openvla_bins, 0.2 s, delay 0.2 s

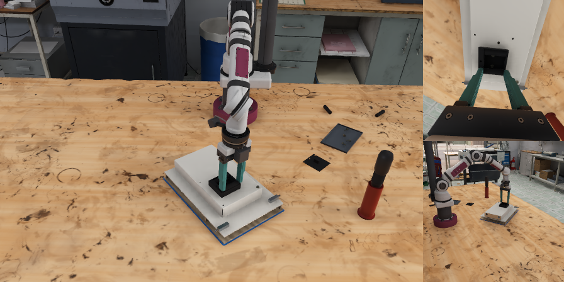R 53 110 1058, -4 80 60, 82 -32 48, 48. Camera 815, 0 -80 -60

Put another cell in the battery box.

128 128 128 128 128 128 200
